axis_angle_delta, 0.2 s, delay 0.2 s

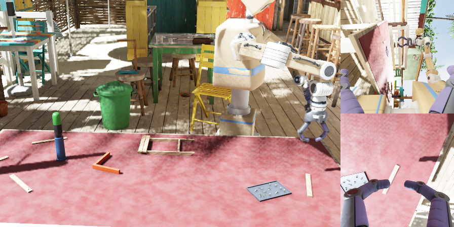R 363 -464 156, 0 0 -100, 91 41 0, 26, tips 0 -22 130, 0 21 130. L 377 82 156, 0 -100 0, 0 0 100, 126, tips 0 101 126, 0 -102 128. Base. Camera 213 -1944 828, -28 88 -37, 95 30 0

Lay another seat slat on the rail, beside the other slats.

right position: 0.4 -7.6 -5.0; rotation: -0.01 -0.01 -1.00 21.0; gripper: 2.6; thumb: 0.0 0.0 0.0; index: 0.0 0.0 0.0
left position: 0.0 0.0 0.0; rotation: -0.98 -0.09 -0.17 0.1; thumb: 0.0 0.0 0.0; index: 0.0 0.0 0.0
base: 0.0 0.0 0.0
